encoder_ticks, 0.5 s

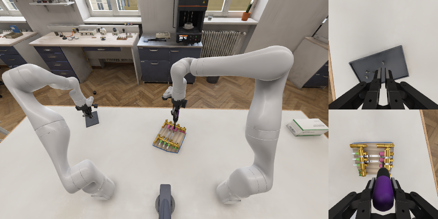R joints 10 31 -40 88 21 68 13, 447 -59 225, 0 1 -100, 91 -41 0, 35. L joints -38 51 -14 79 14 52 100, 552 610 54, 0 0 -100, -99 -17 0, 7. Camera -81 2 826, 68 2 -73, 3 -100 0
2159,2406,1598,3044,2285,2822,2192,35,1621,2624,1885,2946,2207,2642,3188,7

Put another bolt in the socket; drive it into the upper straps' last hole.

2160,2412,1599,3046,2286,2819,2192,0,1621,2624,1885,2946,2207,2642,3188,9
